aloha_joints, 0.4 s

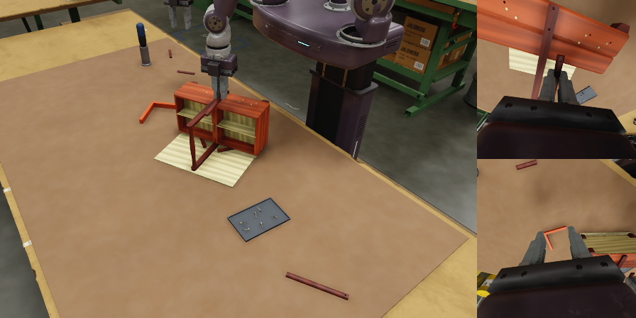R joints 54 30 7 122 0 21 -90, 254 -457 292, 0 1 -100, -58 82 0, 45. L joints -39 30 37 88 -1 25 74, 358 -52 225, 0 2 -100, -54 84 1, 12. Torso joints 851. Base. Camera 906 780 802, -46 -62 -64, -80 60 0
[-0.686, 0.527, 0.644, 1.541, -0.026, 0.438, 1.284, 0.13, 0.949, 0.523, 0.124, 2.135, 0.005, 0.360, -1.575, 0.48, 0.851, 0.000, 0.000, 0.000]

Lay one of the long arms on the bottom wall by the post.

[-0.859, 0.732, 0.513, 1.286, 0.006, 0.615, 1.879, 0.07, 0.949, 0.522, 0.124, 2.136, 0.006, 0.361, -1.576, 0.48, 0.851, 0.000, 0.000, 0.000]
